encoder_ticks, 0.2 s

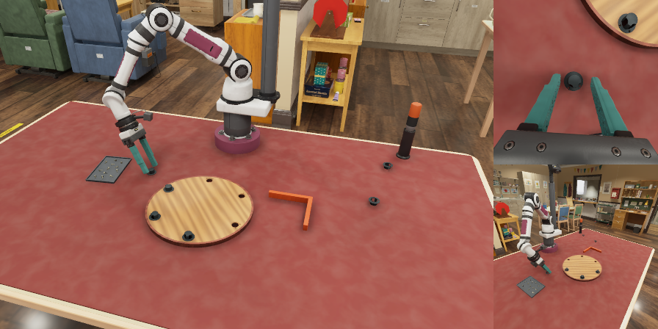R joints 53 48 102 12 60 -1, 276 -219 25, 12 44 -89, 99 -3 12, 46. Camera 1225 368 724, -81 -22 -54, -27 96 1
2652,2595,3206,2186,2727,2036,46

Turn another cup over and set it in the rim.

2608,2557,3253,2157,2631,2080,46
